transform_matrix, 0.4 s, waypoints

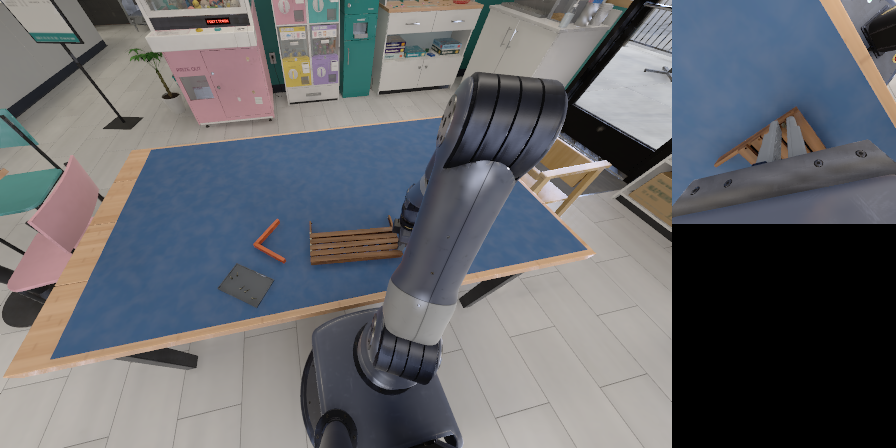R 356 -158 41, -1 0 -100, -91 42 1, 11. Base. Camera 13 138 687, 59 -12 -80, -20 -98 0
matrix: -0.425 -0.905 -0.007 0.356 -0.905 0.425 -0.001 -0.158 0.003 0.006 -1.000 0.041; gripper: 0.011
base: 0.000 0.000 0.000

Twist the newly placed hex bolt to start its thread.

matrix: 0.439 -0.899 -0.006 0.356 -0.899 -0.439 -0.003 -0.159 0.000 0.006 -1.000 0.041
